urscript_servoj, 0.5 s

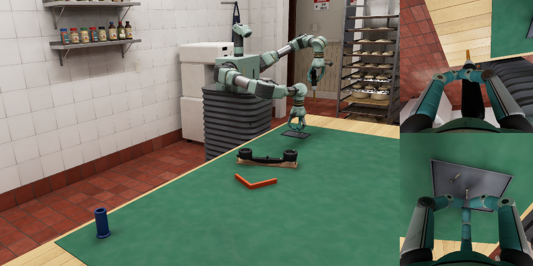R joints 81 20 -96 100 -130 99 72, 467 -47 28, 0 0 -100, -93 38 0, 11, tips 0 -14 132, 12 7 132, -11 7 132. L joints 129 54 -118 110 -101 105 -54, 441 299 267, 0 -1 -100, 33 -94 1, 29, tips 0 -9 137, -5 -17 143, -41 3 143. Torso joints 303. Base. Camera 1313 -1971 671, -61 73 -30, 78 63 -5
servoj([1.4157, 0.3535, -1.6794, 1.7388, -2.2720, 1.7193, 1.2650]) # right
rq_move(235) # right
set_thumb([0.000, -0.014, 0.132]) # right
set_index([0.012, 0.007, 0.132]) # right
set_middle([-0.011, 0.007, 0.132]) # right
servoj([2.2523, 0.9343, -2.0546, 1.9113, -1.7590, 1.8394, -0.9429]) # left
rq_move(202) # left
set_thumb([0.000, -0.009, 0.137]) # left
set_index([-0.005, -0.017, 0.143]) # left
set_middle([-0.041, 0.003, 0.143]) # left
set_torso([0.303])
set_base([0.000, 0.000, 0.0000])

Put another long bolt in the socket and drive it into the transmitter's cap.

servoj([1.3800, 0.3477, -1.6928, 1.7177, -2.2936, 1.6925, 1.2692]) # right
rq_move(234) # right
set_middle([-0.012, 0.007, 0.132]) # right
servoj([2.2539, 0.9331, -2.0545, 1.9088, -1.7571, 1.8426, -0.9458]) # left
rq_move(228) # left
set_thumb([0.000, -0.018, 0.129]) # left
set_index([-0.027, 0.015, 0.114]) # left
set_middle([0.003, 0.001, 0.128]) # left
set_base([0.000, 0.000, 0.0001])
